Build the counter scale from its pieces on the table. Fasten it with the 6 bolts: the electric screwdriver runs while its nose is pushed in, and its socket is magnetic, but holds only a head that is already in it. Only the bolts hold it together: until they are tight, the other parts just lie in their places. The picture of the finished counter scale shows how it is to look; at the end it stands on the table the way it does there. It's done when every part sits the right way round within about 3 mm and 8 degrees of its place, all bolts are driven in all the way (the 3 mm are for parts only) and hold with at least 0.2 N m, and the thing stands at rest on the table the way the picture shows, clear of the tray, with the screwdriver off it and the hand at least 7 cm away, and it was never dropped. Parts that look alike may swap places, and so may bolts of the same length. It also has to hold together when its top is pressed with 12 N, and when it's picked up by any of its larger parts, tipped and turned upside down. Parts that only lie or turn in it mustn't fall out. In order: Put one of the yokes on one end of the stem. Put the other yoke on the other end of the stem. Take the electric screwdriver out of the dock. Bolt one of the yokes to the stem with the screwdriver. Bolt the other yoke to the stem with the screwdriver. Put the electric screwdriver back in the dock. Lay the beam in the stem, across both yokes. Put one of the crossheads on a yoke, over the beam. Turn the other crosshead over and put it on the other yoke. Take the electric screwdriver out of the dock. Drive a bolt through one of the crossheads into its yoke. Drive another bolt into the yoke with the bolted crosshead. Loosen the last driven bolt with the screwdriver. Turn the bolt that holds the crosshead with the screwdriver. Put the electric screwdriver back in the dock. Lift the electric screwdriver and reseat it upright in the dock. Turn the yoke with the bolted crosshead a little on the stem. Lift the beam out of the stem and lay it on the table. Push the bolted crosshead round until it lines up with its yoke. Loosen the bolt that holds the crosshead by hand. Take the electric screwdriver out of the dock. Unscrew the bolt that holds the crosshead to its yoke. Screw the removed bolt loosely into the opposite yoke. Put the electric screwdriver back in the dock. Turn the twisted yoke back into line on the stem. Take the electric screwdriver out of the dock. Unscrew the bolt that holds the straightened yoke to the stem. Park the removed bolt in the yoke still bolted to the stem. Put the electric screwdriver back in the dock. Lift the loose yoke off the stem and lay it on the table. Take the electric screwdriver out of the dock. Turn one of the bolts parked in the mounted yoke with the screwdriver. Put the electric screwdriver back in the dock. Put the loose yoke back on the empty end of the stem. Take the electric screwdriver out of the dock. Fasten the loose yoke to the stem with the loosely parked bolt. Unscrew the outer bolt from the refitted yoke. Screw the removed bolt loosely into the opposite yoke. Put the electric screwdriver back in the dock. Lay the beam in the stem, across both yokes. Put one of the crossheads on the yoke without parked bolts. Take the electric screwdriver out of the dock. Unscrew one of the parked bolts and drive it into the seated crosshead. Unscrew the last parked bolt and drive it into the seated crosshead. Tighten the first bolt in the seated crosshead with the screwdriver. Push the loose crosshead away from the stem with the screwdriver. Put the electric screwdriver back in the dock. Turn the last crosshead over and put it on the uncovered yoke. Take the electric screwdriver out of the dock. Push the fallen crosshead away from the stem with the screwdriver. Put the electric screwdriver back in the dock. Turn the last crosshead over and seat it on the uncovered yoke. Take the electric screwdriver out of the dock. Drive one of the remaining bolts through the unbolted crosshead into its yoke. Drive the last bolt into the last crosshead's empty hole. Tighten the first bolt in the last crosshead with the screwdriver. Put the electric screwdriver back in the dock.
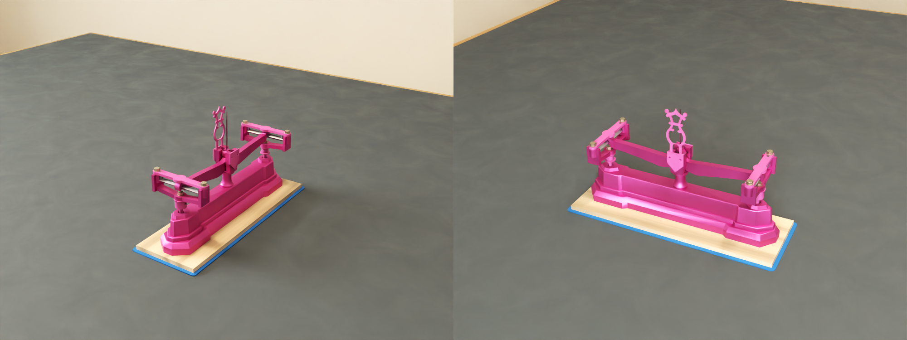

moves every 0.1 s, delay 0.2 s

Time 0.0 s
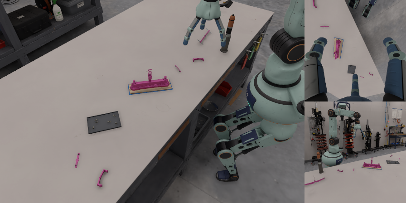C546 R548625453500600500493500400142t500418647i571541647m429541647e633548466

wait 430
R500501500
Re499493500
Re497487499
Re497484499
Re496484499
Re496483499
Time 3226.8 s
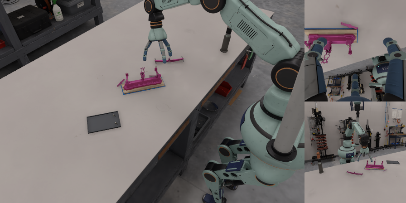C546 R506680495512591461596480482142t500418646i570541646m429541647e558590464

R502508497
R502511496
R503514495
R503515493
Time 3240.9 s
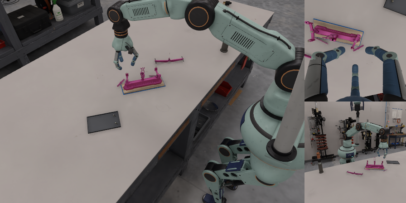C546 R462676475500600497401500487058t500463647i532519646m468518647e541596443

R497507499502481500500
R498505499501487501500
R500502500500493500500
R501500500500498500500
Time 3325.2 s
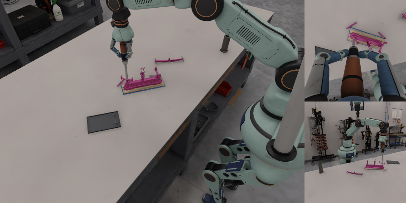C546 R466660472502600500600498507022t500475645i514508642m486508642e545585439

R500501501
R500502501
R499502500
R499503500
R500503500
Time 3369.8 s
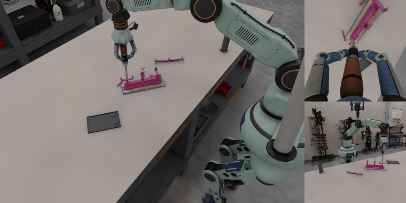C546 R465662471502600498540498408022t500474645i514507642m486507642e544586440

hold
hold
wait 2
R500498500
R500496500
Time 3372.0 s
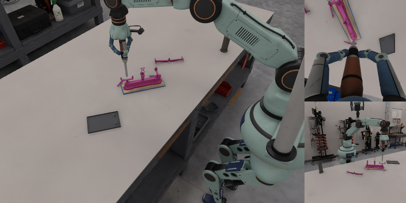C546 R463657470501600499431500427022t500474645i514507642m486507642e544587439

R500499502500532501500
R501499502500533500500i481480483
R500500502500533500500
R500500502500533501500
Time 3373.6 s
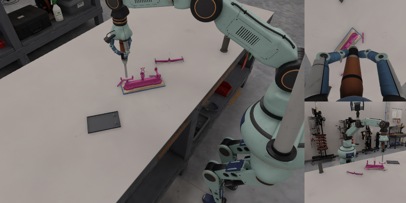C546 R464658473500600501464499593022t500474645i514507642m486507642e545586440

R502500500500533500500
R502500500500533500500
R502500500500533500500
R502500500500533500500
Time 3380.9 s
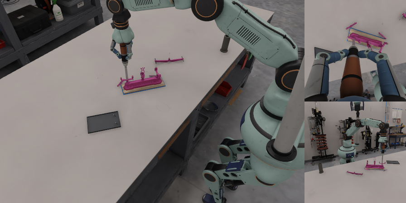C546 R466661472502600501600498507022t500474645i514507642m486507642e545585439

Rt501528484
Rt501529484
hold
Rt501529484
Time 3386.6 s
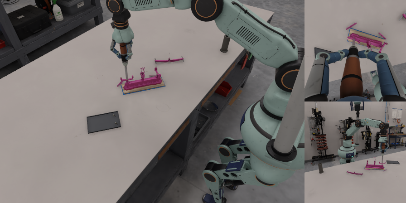C546 R466661472502600501600498507022t500474645i514507642m486507642e545585439

R500500501500478501500
R500500502500466501500t501529484
R499500502501459500500
R499500502501456500500
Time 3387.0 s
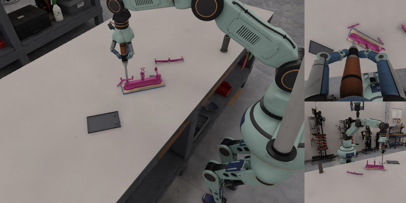C546 R466661472501600501592499539022t500474645i514507642m486507642e545584440

R499500501500455500500m517485487
R499500502500456500500
R498499502500456500500
R498498501500456500500
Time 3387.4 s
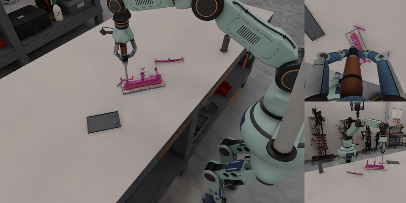C546 R465662473500600502547499588022t500474645i514507642m486507642e545585440

R499498500500456500500
R498498500500456501500
R498498500500456501500t501529483
R498498500500456500500
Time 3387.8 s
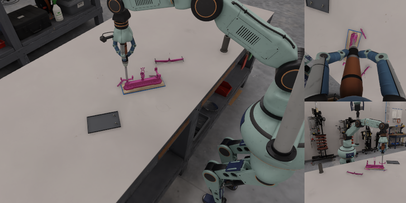C546 R465662473499600501482499598022t500474645i514507642m486507642e545585440

R498498499500456500500
R499498498500455500500t501529484
R499498498500455500500
R499498498500456500500t501529483
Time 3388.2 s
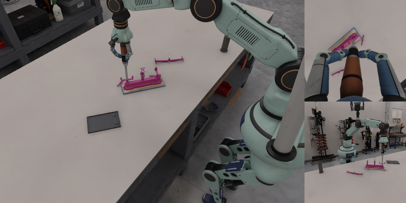C546 R464662473498600500424499565022t500474645i514507642m486507642e545586440

R499498498500456500500
R500498498500456500500t501529483
R500498498500456500500
R500499498500456500500
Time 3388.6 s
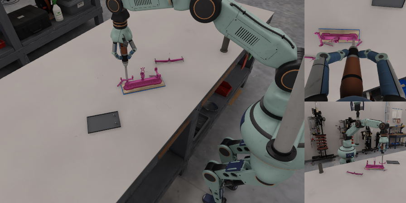C546 R463662472498600499401499511022t500474645i514507642m486507642e544587440

R501498498500456500500t501529484
R502498498500456500500
R502498498500455500500
R501498498500455500500t501529483
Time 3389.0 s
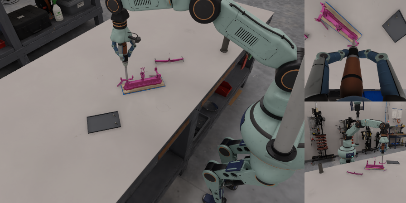C546 R463662472499600498415498447022t500474645i514507642m486507642e544587440

R501498498501456500500t501529483
R502498499501456500500t501529484
R503498499500456500500t501529483
R503498500500456500500
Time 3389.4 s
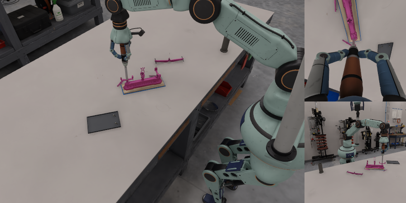C546 R464662471501600498477498403022t500474645i514507642m486507642e544587440

R502498500501461500500
R501498499501470500500t501529483
R501498499500481500500
R501498500500492500500t501529483
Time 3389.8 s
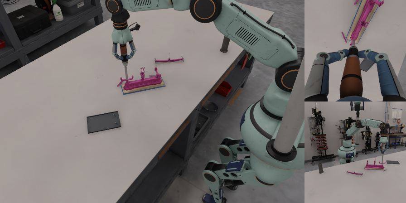C546 R465662471501600499534498406022t500474644i514507642m486507642e544586439

Rt501529484
R500498500
Rt501529483
Rt501529483
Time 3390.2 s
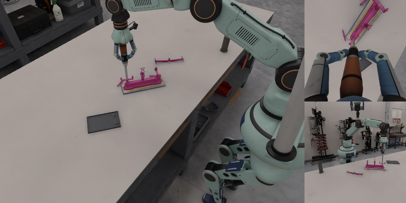C546 R465662471502600499540498408022t500474645i514507642m486507642e544586439

Rt501529483
Rt501529483
Rt501529483
Rt501529483
Rt501529483
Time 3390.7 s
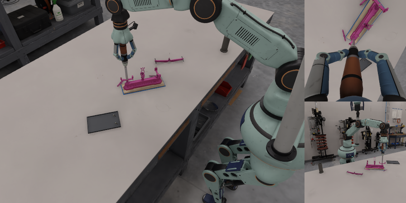C546 R465662471502600499540498408022t500474644i514507642m486507642e544586440

Rt501529483i480481482
Rt501529483
Rt501529483
Rt501529483
Rt501529483
Rt501529483
Rt501529483
Rt501529483
Rt501529483
Rt501529483
Rt501529483
Rt501529483
Rt501529483
Rt501529483
Rt501529483
Rt501529483
Rt501529483
Rt501529483
Rt501529483
Rt501529483
Rt501529483
Rt501529483
R501496500t501529483
R501494500t501529483
R500491500t501529484
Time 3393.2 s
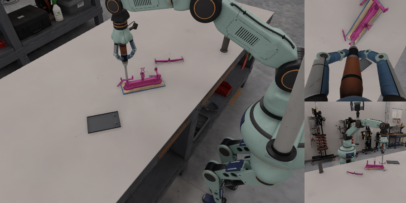C546 R465662471502600499540498408022t500475644i514507642m486507642e544586439

R499491499500502500500t501529484
R499490499500506499500t501529484
R500491499500512499500t501529484
R500493499501518500500t501529484
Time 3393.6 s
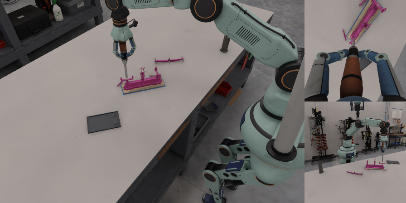C546 R465658471502600499536498407022t500475645i514507642m486507642e544586439

R500495500501524500500t501529484
R499497500500529500500t501529484
R499500500500532500500t501529484
R499500500501533500500t501529484
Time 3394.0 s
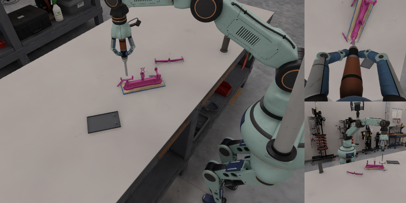C546 R464656470502600499502499400022t500475645i514507642m486507642e544586439

R499500500501533500500t501529484
R499500500500533501500t501529484
R499501500500532501500t501529484
R499500500500533500500
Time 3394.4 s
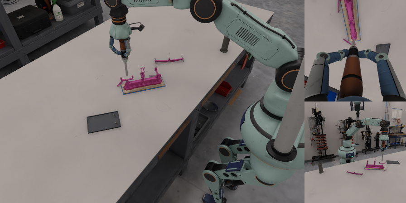C546 R464656470501600499453500412022t500475645i514507642m486507642e544586439

R499500500500533500500t501529484
R499500501501532500500t501529484
R499499501501533500500t501529484
R500500501500533501500t501529484
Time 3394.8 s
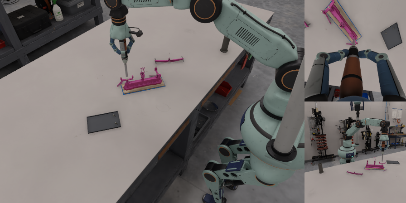C546 R463657471500600500416500446022t500475645i514507642m486507642e544586439

R500500502500532501500t501529484
R500499502500533500500
R500500502500533500500t501529484
R500500502500533501500t501529484
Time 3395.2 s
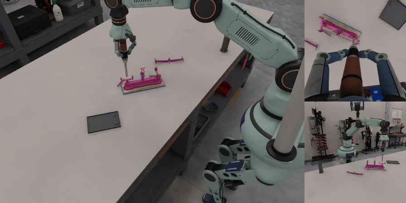C546 R463657471500600500400500493022t500475645i514507642m486507642e544586439

R501499502500533501500t501529484
R501499501500532500500
R501500501499532500500t501529484
R501501501499533500500t501529484
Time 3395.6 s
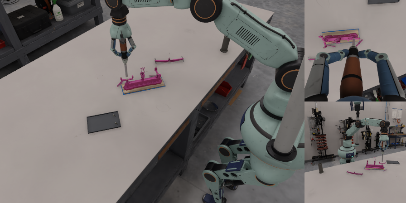C546 R463657472499600500409499542022t500475645i514507642m486507642e544586439

R502500502500533500500t501529484
R502500501500533500500t501529484
R501500501500533500500
R501500501500532500500t501529484
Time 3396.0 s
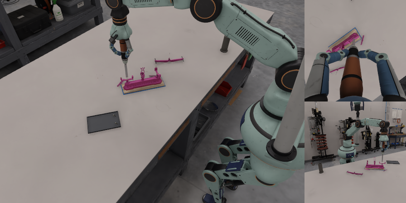C546 R464658473500600500441500581022t500475645i514507642m486507642e545586440

R502500501500532501500t501529484
R502500500500533501500t501529484
R502500500500533500500
R502499500500533500500
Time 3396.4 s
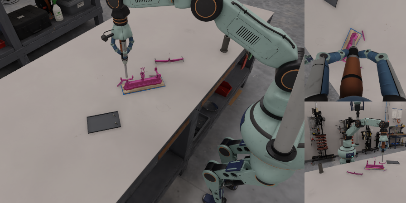C546 R464658473499600501488499599022t500475645i514507642m486507642e545585440

R502499500500533500500
R502500499500533500500
R502500499500532500500
R501500499500532500500
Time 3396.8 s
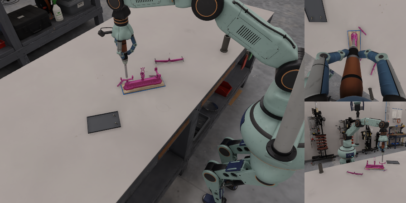C546 R465659473500600501531499595022t500475645i514507642m486507642e545584440

R501500499500533500500
R502500499500533500500
R502500498500533501500
R501500498500533501500
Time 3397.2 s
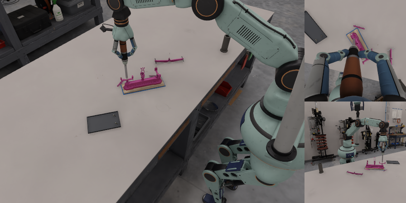C546 R466659473501600501573499568022t500475645i514507642m486507642e545584440

R500500498500531500500
R500500498500527500500
R501500498500522500500
R501499499500515500500
